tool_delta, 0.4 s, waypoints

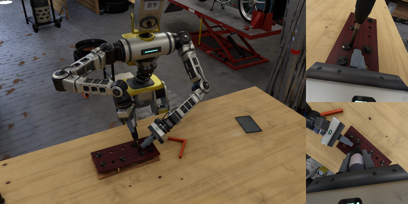R -88 835 1063, 26 96 -4, -22 1 -97, 34. L -45 976 1092, -75 53 -39, -46 1 89, 0. Base. Camera 1794, 0 55 84, 100 0 0

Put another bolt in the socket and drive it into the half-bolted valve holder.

R495499495501501500466 L476506508499493499501 B500500500
